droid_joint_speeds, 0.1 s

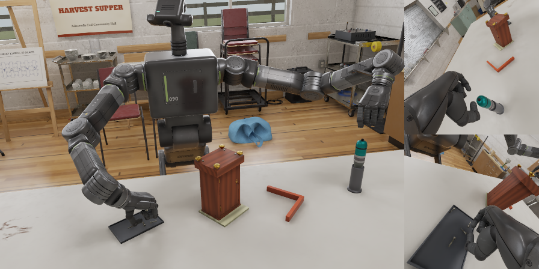R joints 69 29 -68 55 107 -92 -100, 514 -173 23, -4 6 -100, -52 85 7, 5, tips 17 33 106, 18 61 108, 7 43 75, -10 40 66, -21 39 60. L joints 54 68 -11 62 94 -101 -61, 447 560 237, 3 -3 -100, -65 76 -5, 15, tips 17 -26 106, 17 -68 108, 7 -44 74, -10 -40 66, -21 -39 60. Torso joints 249. Base. Camera 1331 -71 654, -91 10 -40, 13 99 -5

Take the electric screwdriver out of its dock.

[0.00, 0.00, 0.00, 0.00, 0.00, 0.00, 0.00, 0.95, 0.000, 0.000, 0.000, 0.000, 0.000, 0.000, 0.000, 0.000, 0.000, 0.000, 0.000, 0.000, 0.000, 0.000, 0.000, -0.06, 0.00, 0.01, 0.00, 0.01, 0.04, -0.03, 0.84, 0.000, 0.000, 0.000, 0.000, 0.000, 0.000, 0.000, 0.000, 0.000, 0.000, 0.000, 0.000, 0.000, 0.000, 0.000, 0.000, 0.000, 0.000, 0.00]
